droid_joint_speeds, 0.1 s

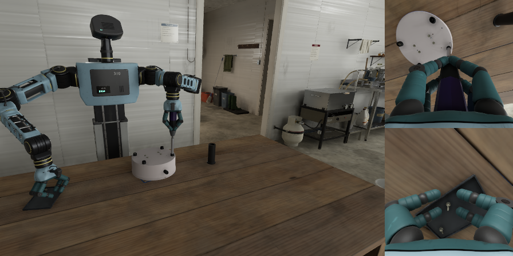R joints 60 57 -88 87 -105 56 -96, 503 -294 772, 15 12 -98, 63 -78 0, 23, tips 19 -20 109, 19 20 109, -19 20 109, -19 -20 110. L joints 76 48 -69 99 -97 101 119, 491 216 1000, 0 -1 -100, 33 94 -1, 0, tips 20 6 128, 19 -7 129, -19 -7 129, -19 10 130. Torso joints 714. Base. Camera 1443 -146 1320, -86 42 -30, 43 90 2

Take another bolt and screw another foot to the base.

[0.00, 0.01, 0.00, 0.01, 0.00, 0.00, 0.00, 0.79, 0.000, 0.000, 0.000, 0.000, 0.000, 0.000, 0.000, 0.000, 0.000, 0.000, 0.000, 0.000, -0.01, 0.01, 0.01, 0.07, 0.01, 0.01, 0.06, 1.00, 0.000, 0.000, 0.000, 0.000, 0.000, 0.000, 0.000, 0.000, 0.000, 0.000, 0.000, 0.000, 0.000, 0.000, 0.000, 0.00]
